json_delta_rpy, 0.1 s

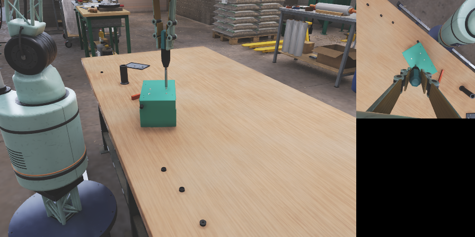R 293 -408 309, -1 0 -100, 14 99 -1, 33. Base. Camera -607 -960 538, 78 43 -46, 48 -88 0

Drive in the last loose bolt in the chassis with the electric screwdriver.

{"arm": {"position": {"x": 0.0, "y": 0.0, "z": -2.2}, "grip": 0.12}}
